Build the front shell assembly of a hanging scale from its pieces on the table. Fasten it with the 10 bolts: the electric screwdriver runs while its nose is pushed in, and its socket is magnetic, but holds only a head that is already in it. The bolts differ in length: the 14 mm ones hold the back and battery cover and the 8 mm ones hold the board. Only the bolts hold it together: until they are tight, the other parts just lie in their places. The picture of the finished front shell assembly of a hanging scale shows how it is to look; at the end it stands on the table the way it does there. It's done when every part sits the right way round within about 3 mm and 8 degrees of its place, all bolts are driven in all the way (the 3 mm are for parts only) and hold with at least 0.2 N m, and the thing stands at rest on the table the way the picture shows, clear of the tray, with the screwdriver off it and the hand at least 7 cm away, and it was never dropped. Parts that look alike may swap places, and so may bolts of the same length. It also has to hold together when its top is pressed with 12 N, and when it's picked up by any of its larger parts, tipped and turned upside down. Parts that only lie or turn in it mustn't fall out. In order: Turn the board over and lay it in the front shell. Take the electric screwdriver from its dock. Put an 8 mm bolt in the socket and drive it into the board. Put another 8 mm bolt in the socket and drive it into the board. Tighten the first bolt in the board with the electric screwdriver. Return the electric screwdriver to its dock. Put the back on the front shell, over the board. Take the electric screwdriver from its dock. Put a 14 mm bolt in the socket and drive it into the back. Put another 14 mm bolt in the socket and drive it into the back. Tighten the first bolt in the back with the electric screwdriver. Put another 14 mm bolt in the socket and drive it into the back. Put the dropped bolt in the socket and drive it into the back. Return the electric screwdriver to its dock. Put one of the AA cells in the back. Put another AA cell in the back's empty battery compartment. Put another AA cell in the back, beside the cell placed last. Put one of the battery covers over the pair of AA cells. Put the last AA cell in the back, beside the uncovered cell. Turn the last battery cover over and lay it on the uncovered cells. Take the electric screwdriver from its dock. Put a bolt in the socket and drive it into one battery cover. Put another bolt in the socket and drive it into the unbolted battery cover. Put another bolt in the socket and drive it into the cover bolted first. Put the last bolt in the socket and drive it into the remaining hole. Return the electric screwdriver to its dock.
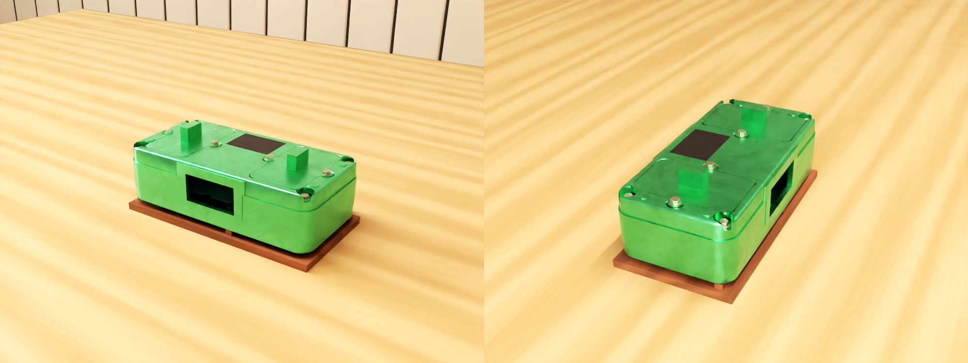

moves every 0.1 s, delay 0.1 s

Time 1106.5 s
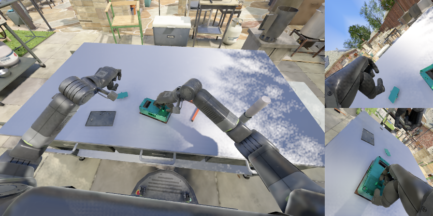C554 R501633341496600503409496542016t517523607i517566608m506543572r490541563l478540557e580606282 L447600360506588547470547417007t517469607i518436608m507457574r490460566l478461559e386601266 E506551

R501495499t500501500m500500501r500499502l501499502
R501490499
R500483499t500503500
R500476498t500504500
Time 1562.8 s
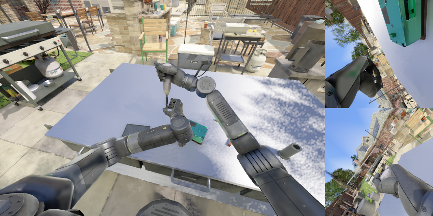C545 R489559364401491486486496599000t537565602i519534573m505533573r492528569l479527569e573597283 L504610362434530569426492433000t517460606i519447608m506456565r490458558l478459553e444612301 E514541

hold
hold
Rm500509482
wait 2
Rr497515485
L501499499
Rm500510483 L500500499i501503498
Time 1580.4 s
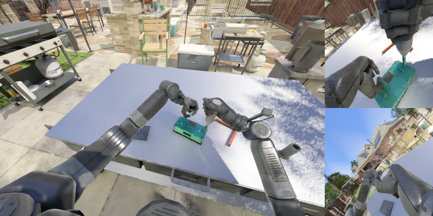C545 R538585336400493496497484599000t537565602i519534573m505533572r491528569l479527568e590623242 L537624357514597478414500449001t517465607i518441608m506457574r490460566l479461559e452603309 E514541

hold
hold
Rt497507495r498516486
Rm500510483
hold
Rt497507496l499511478
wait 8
Rr498515485
hold
hold
R499500499
R499502499500500501500
R499503499
hold
R499502500
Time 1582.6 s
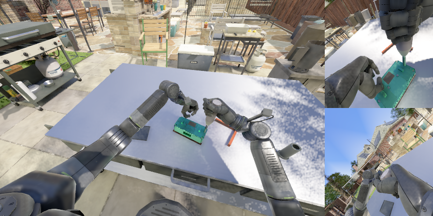C545 R538585336400492496498484599000t537565602i519534573m505533572r491528569l479527568e589623242 L537624357514597478414500449001t517465607i518441608m506457574r490460566l479461559e452603309 E514541

R499503500500500502500m500510484
hold
hold
Rl500511478
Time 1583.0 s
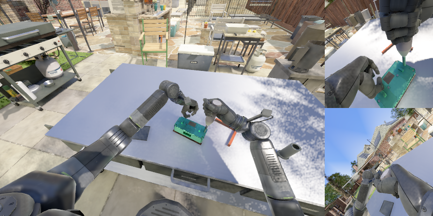C545 R538586337400492496498483599000t537565602i519534573m506533573r491528569l479527568e589623242 L537624357514597478414500449001t517465607i518441608m506457574r490460566l479461559e453603309 E514541

R498503499
hold
R499502499
Rl499511478
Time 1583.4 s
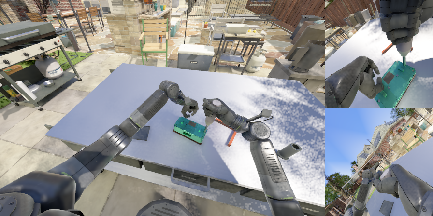C545 R538586336400492497498483599000t537565602i519534573m506533573r491528569l479528568e589623242 L537624357514597478414500449001t517465607i518441608m506457574r490460566l479461559e453603309 E514541

hold
hold
R499503500
hold
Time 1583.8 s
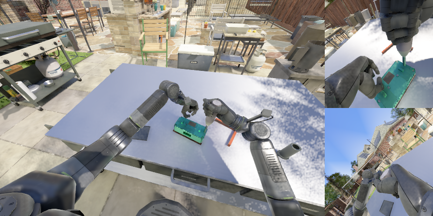C545 R538586336400492496498483599000t537565602i519534573m506533573r491528569l479527568e589623242 L537624357514597478414500449001t517465607i518441608m506457574r490460566l479461559e453603309 E514541

hold
R498502499
hold
hold
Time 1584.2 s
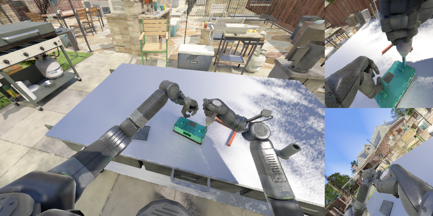C545 R538586337400492497498484599000t537565602i519534573m506533573r491528569l479527568e589623242 L537624357514597478414500449001t517465607i518441608m506457574r490460566l479461559e453603309 E514541

hold
hold
Re481509501
hold
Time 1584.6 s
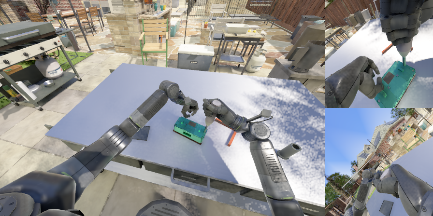C545 R538586337400492497498484599000t537565602i519534573m506533573r491528569l479527568e589623242 L537624357514597478414500449001t517465607i518441608m506457574r490460566l479461559e453603309 E514541

hold
hold
R499502499
R499503499
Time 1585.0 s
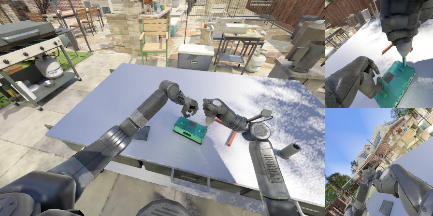C545 R538586336400492497498484599000t537565602i519534573m506533573r491528569l479527568e585625242 L537624357514597478414500449001t517465607i518441608m506457574r490460566l479461559e453603309 E514541

hold
hold
hold
Rr498516486
